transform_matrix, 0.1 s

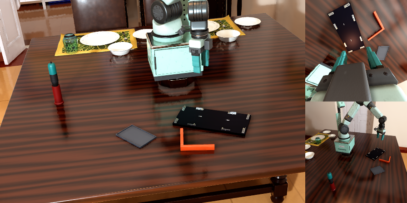R 460 25 277, 3 3 -100, 77 -64 0, 62. Camera 1885 -324 947, -87 9 -49, 14 99 -6
matrix: 0.640 0.768 0.031 0.460 0.767 -0.640 0.035 0.025 0.046 0.001 -0.999 0.277; gripper: 0.062

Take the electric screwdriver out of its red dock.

matrix: 0.686 0.728 0.024 0.432 0.727 -0.686 0.031 -0.024 0.039 -0.003 -0.999 0.277
